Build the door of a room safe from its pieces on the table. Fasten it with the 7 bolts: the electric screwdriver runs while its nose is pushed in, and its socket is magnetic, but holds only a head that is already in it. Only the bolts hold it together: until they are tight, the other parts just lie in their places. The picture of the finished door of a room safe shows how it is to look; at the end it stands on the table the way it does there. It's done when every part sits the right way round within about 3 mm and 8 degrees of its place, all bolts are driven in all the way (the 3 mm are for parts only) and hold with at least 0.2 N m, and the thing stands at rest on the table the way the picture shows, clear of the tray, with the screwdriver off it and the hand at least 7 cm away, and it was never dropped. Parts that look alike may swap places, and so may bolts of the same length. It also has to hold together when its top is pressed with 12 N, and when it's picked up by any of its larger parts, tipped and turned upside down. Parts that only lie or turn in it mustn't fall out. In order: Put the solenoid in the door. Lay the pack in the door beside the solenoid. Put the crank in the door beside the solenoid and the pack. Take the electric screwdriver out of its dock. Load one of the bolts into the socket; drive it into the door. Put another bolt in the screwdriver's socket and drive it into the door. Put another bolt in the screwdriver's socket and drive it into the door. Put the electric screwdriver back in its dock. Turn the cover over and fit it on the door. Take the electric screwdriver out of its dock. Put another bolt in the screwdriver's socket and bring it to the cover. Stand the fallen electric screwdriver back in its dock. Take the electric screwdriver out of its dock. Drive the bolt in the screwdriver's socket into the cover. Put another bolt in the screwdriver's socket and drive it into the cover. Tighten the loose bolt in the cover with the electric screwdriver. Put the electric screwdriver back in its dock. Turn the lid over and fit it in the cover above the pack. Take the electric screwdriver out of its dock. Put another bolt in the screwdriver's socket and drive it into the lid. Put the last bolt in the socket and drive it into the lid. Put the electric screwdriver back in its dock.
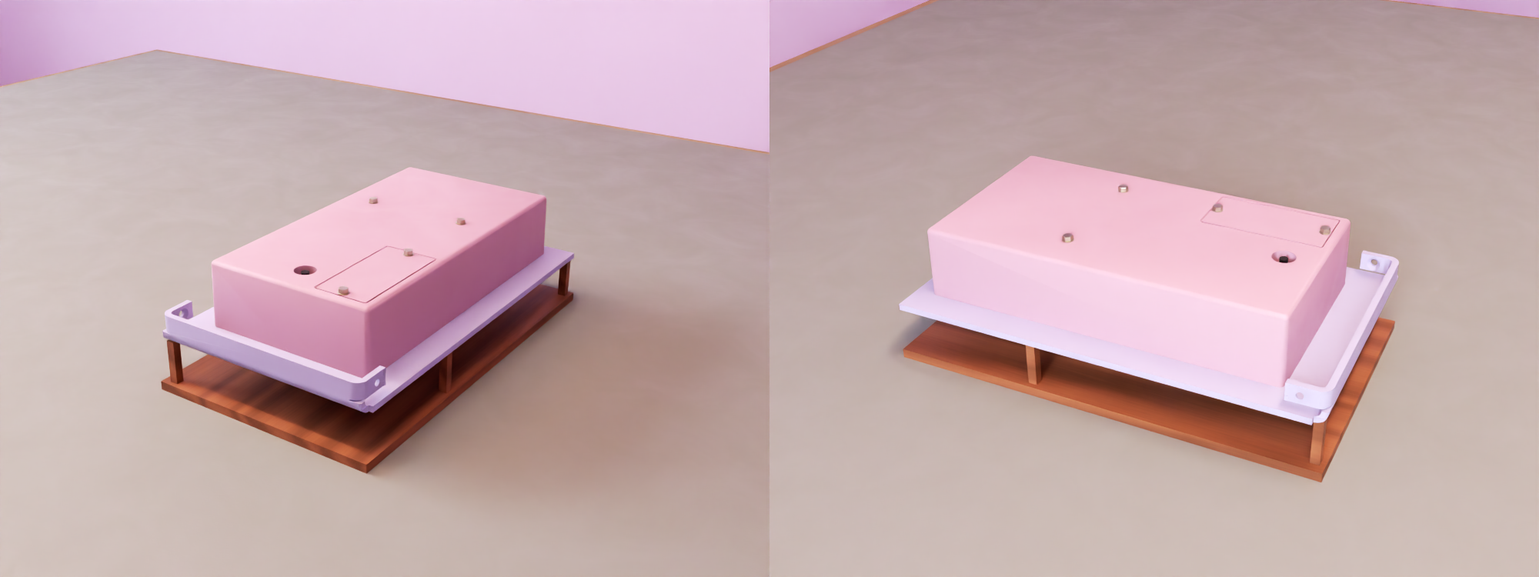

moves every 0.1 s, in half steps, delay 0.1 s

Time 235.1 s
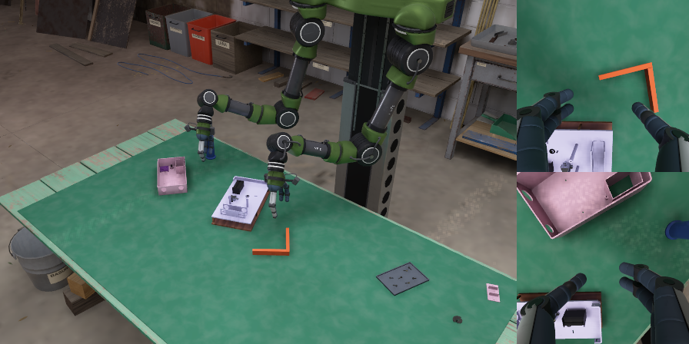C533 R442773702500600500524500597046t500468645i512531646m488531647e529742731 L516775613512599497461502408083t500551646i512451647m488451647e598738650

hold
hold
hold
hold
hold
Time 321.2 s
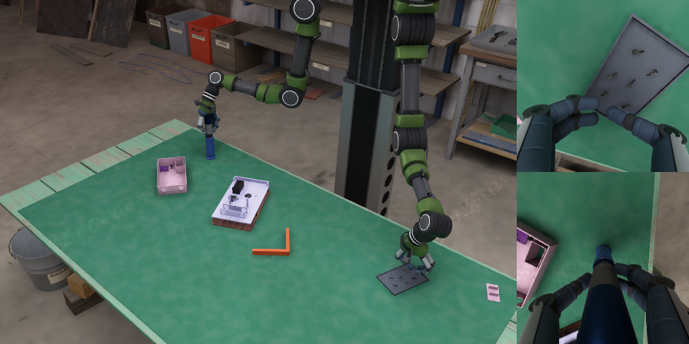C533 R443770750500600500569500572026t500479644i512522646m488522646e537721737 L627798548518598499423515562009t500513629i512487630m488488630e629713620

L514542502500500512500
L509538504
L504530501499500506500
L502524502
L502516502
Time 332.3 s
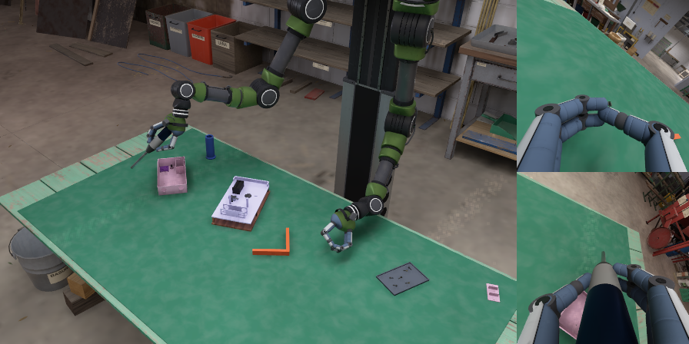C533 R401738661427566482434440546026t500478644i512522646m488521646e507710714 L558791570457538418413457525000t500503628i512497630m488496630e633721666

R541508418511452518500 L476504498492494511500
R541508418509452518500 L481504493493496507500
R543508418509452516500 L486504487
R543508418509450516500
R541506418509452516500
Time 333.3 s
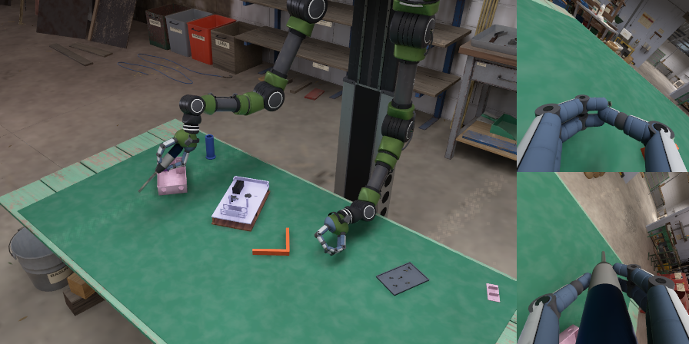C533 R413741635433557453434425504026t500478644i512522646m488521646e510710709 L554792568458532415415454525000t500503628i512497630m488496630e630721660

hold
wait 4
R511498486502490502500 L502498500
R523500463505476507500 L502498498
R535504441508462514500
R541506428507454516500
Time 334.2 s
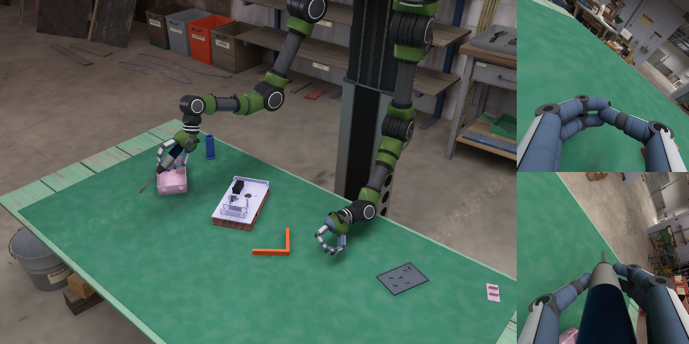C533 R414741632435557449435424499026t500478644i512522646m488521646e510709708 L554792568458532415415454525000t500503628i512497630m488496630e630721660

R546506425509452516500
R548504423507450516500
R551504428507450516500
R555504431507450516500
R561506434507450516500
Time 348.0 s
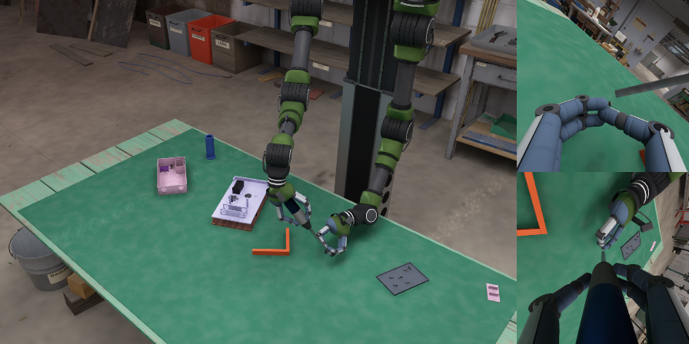C533 R532758571559578480581442509026t500478644i512522646m488521646e533693668 L554791566452525416419450531000t500503628i512497630m488496630e626721655

L499492492490510512500
L497488493
L496488497
L494488499498502502500
L496488501
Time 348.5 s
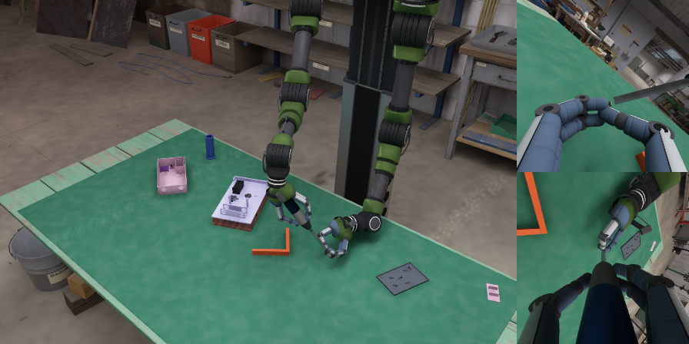C533 R532758571559578480581442509026t500478644i512522646m488521646e533693668 L554789564446517418425447538000t500503628i512497630m488496630e624721650

L496492501
hold
L496496499
L498498500
L498498500
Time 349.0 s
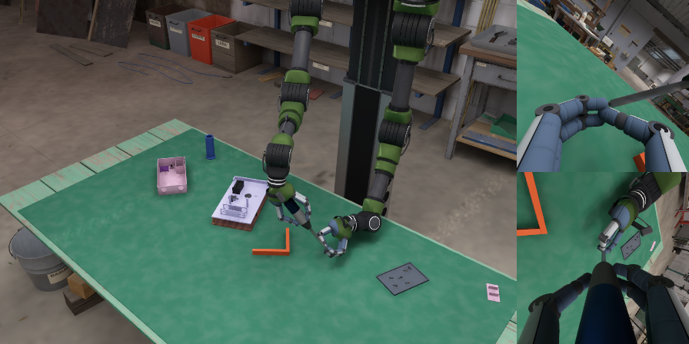C533 R532758571559578480581442509026t500478644i512522646m488521646e533693668 L553789564445517418425447539000t500503628i512497630m488496630e623721650

L498500502500498498500
L500500502502496490500
L499498504505492485500
L501496504506488477500
L503496507507486475500
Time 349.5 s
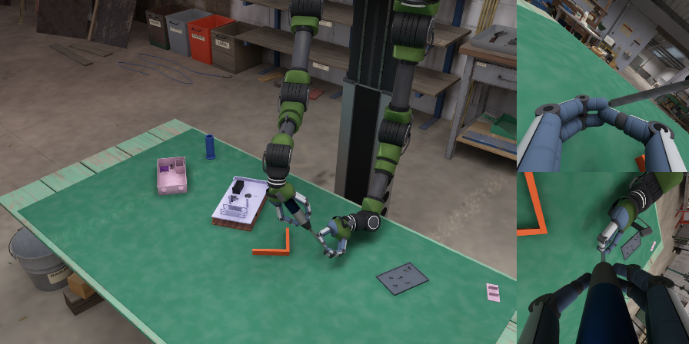C533 R532758571559578480581442509026t500478644i512522646m488521646e533693668 L553789563449522417420451535000t500503628i512497630m488496630e625721654

L503494507507486475500
L505496507505490481500
L503496505504494487500
hold
hold
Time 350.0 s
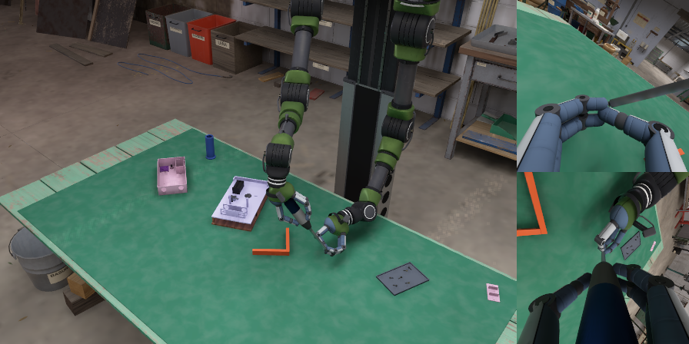C533 R532758571559578480581442509026t500478644i512522646m488521646e533693668 L553789564458531415413460529000t500503628i512497630m488496630e630721660

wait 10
Ri500484494
hold
hold
hold
hold
L502496502502502500500
L501496504504508499500
L501496504509512497500
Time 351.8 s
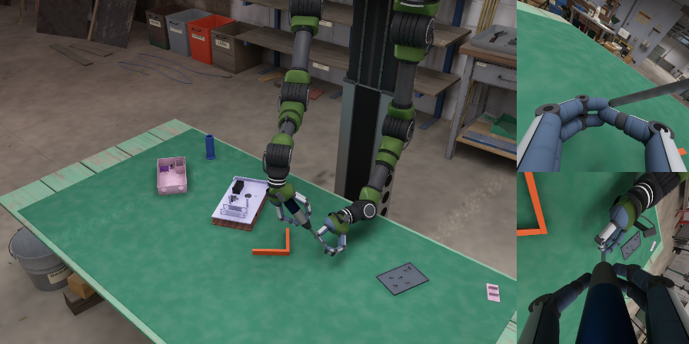C533 R532758571559578480581442509026t500478644i512522646m488521646e533693668 L554789564457533416413461529000t500503628i512497630m488496630e630721661

L500496502511516496500
L502496502513518496500
L502496502513518496500
L502496502513518494500
L500496502513518494500
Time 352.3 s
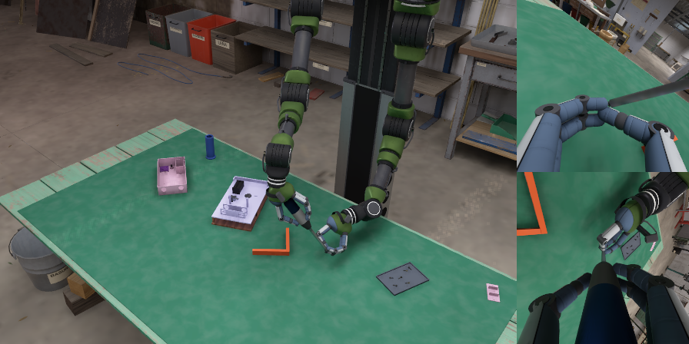C533 R532758571559578480581442509026t500478644i512522646m488521646e533693668 L554789564449540424415460536000t500503628i512497630m488496630e630721662

L502496502513520494500
L502496502515520495500
L502496502515520495500
L500496502515518495500
L500496502513516496500
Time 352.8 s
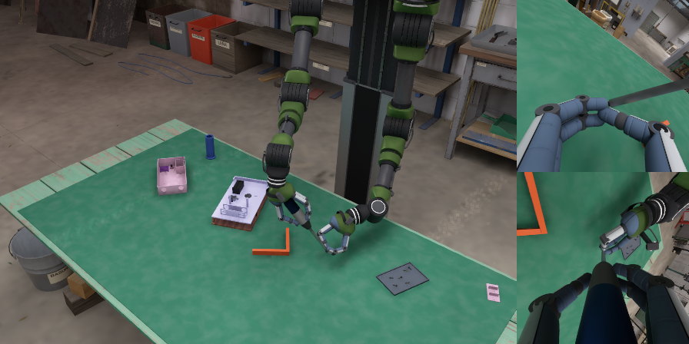C533 R532758571559578480581442509026t500478644i512522646m488521646e533693668 L554789565441549435419459543000t500503628i512497630m488496630e629721660

L500496502511514496500
L502498502507510497500
L502498502504508499500
hold
hold
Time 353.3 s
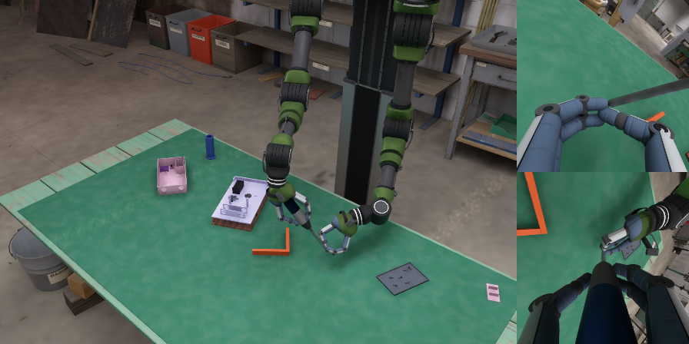C533 R532758571559578480581442509026t500478644i512522646m488521646e533693668 L554789565438553442422458546000t500503628i512497630m488496630e628721658

hold
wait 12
L499498504500500498500
L499496504502504498500
L499496504505508497500
L500496502509512497500
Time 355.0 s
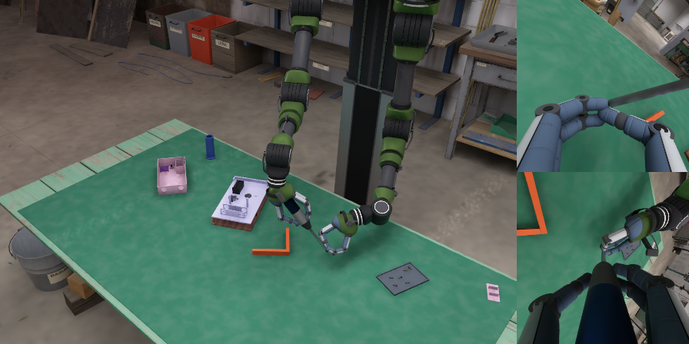C533 R532758571559578480581442509026t500478644i512522646m488521646e533693668 L554789565437554443422459547000t500503628i512497630m488496630e628721658

L500496502511514496500
L502496502513516496500
L502496502513518496500
R501498504t500519492 L502496500515520495500
L502496500515520495500
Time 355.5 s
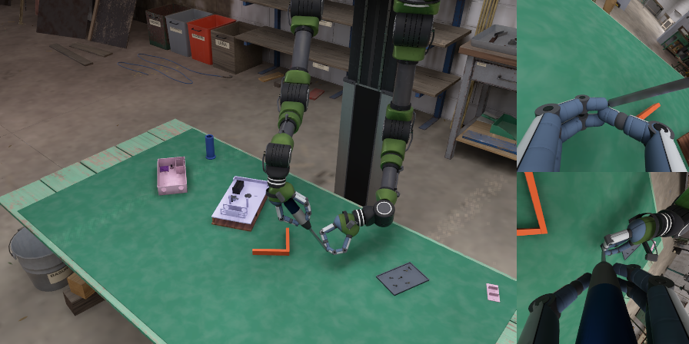C533 R532758571559578480581442509026t500478644i512522646m488521646e533693668 L554788565433559454426457551000t500503628i512497630m488496630e627721653

L502496502515520495500
L502496502513520494500
L502496502513520494500
L502496500513518494500
L502496500513518496500
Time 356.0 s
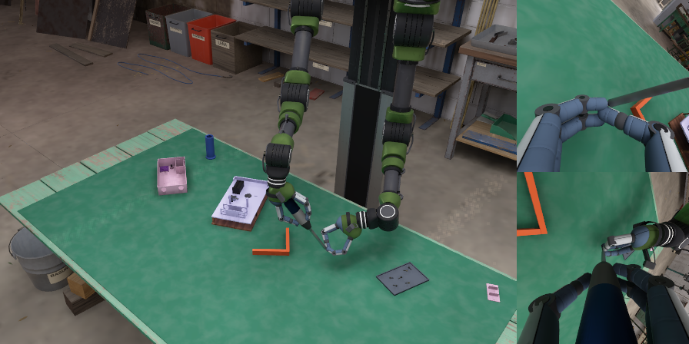C533 R532758571559578480581442509026t500478644i512522646m488521646e533693668 L554788565430566471432454557000t500503628i512497630m488496630e625721646

L502496502511514496500
L502498502509510497500
hold
hold
hold
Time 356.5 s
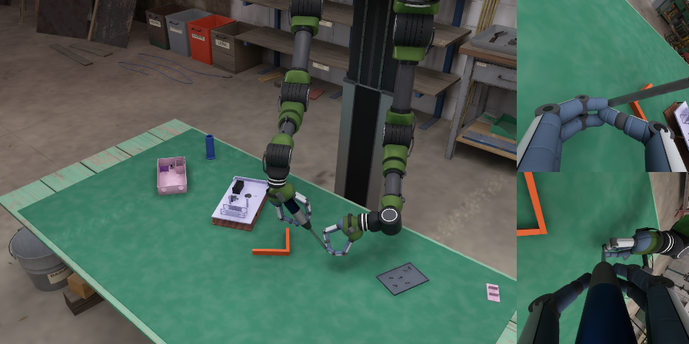C533 R532758571559578480581442509026t500478644i512522646m488521646e533693668 L554788565430568479435451559000t500503628i512497630m488496630e624720642

hold
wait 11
L500496502500502500500
L500496502502504498500
L500496502504508499500
L500496502509512497500
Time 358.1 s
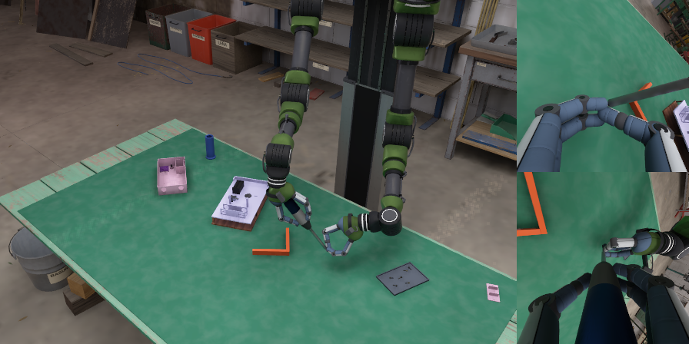C533 R532758571559578480581442509026t500478644i512522646m488521646e533693668 L554788565430569480436451559000t500503628i512497630m488496630e624720641

L500498500511516496500
L500498500513518496500
L502498500513518494500
L502498502513520494500
L502496502513520494500
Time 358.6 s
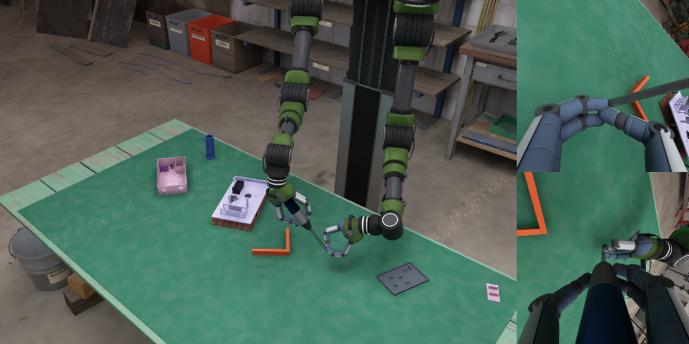C533 R532758571559578480581442509026t500478644i512522646m488521646e533693668 L554788565430571493441448562000t500503628i512497630m488496630e622718632

L502496502515520495500
L502496502515520495500
L500496500515520495500
L500496500513518494500
L500496500513518496500
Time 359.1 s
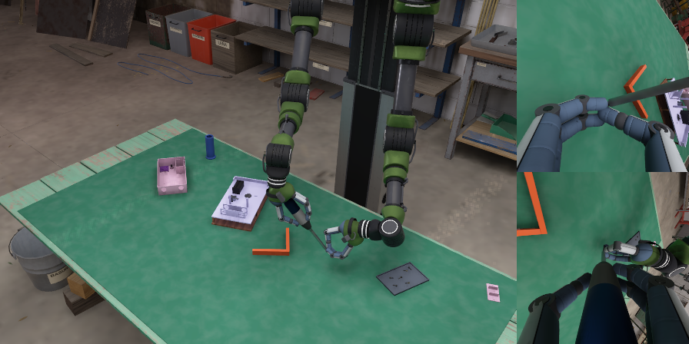C533 R532758571559578480581442509026t500478644i512522646m488521646e533693668 L554788565433573510448444564000t500503628i512497630m488496630e619714621

L502496502511514496500
L502496502507510497500
L501496504504506499500
hold
hold
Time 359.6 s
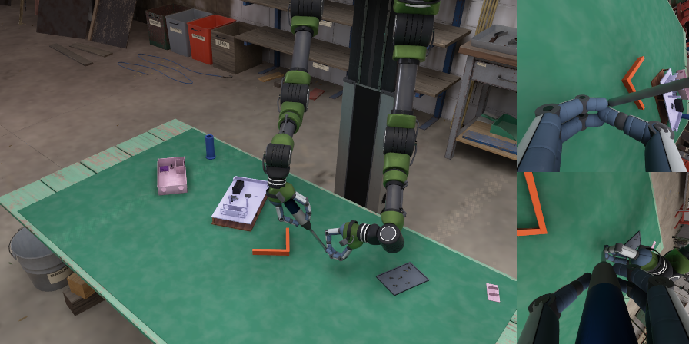C533 R532758571559578480581442509026t500478644i512522646m488521646e533693668 L555788565435574519452441565000t500503628i512497630m488496630e617710614

hold
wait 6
L500498502
L502500502
hold
L504502501
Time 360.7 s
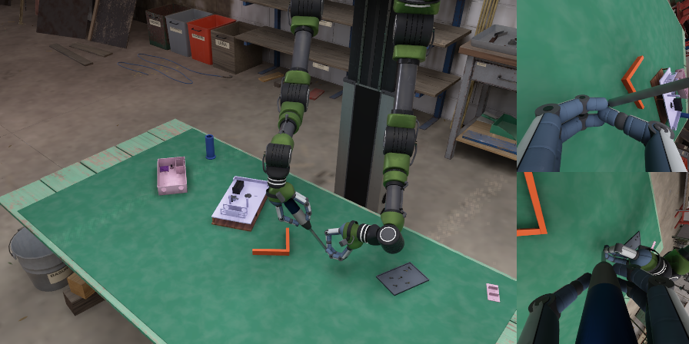C533 R532758571559578480581442509026t500478644i512522646m488521646e533693668 L555788565435574520452441565000t500503628i512497630m488496630e617710614

L504502501
L506504501
L508504503
L508506503
L508506503
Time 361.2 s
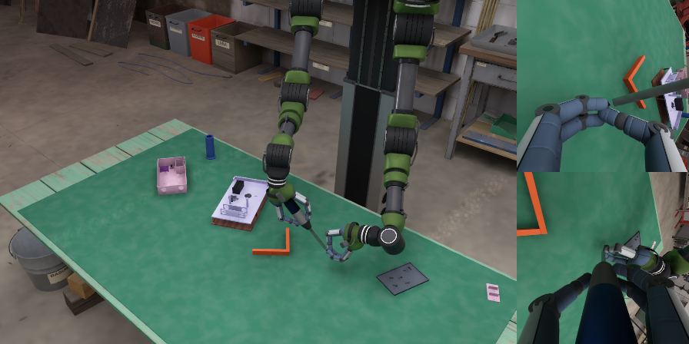C533 R532758571559578480581442509026t500478644i512522646m488521646e533693668 L556790565435574519452441565000t500503628i512497630m488496630e617709612

L506506503
hold
hold
hold
hold
